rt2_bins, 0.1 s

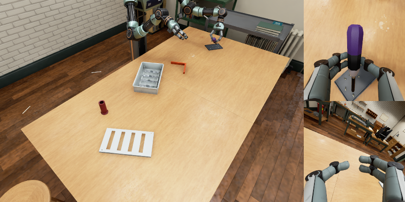R 701 -400 364, 92 -14 -36, 6 -87 49, 20, tips 0 -19 129, 12 18 131, -12 18 131. L 672 204 102, 16 -51 -84, -98 -16 -9, 24, tips 0 20 146, 12 -21 146, -12 -21 146. Base. Camera 1204 -1319 877, -45 53 -72, 77 64 -1

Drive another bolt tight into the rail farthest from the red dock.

0 128 128 128 128 128 128 216 128 128 128 128 128 128 128 128 128 128 133 126 128 128 130 236 128 128 128 128 128 128 128 128 128 128 128 128
